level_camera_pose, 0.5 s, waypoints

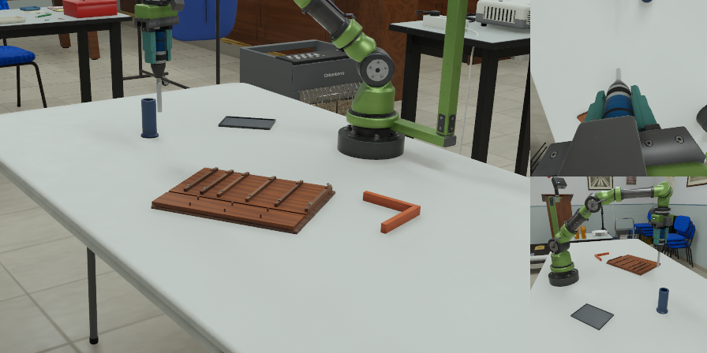R -245 348 1820, 0 100 0, 64 0 77, 38. Camera 598, 1 33 94, 100 -2 0
R439587705500600500564500577038

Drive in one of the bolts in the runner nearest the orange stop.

R471593667500600500564500577000
